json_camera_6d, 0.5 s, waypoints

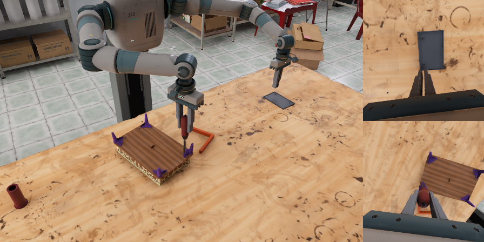R 14 22 1122, 0 78 62, -80 -37 47, 35. L 540 -206 1669, 0 79 61, -78 38 -50, 6. Base. Camera 1684, 0 -79 -62
{"right": {"position": [0.014, 0.022, 1.122], "rotation": [-0.595, 0.504, -0.626, -0.804, -0.369, 0.466], "gripper": 0.035}, "left": {"position": [0.540, -0.206, 1.669], "rotation": [0.629, 0.478, -0.613, -0.777, 0.384, -0.498], "gripper": 0.006}, "base": [0.000, 0.000, 0.000]}

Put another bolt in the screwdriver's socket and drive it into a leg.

{"right": {"position": [0.015, 0.027, 1.126], "rotation": [-0.595, 0.504, -0.626, -0.804, -0.369, 0.466], "gripper": 0.000}, "left": {"position": [0.540, -0.206, 1.669], "rotation": [0.629, 0.478, -0.613, -0.777, 0.384, -0.498], "gripper": 0.008}, "base": [0.000, 0.000, 0.000]}
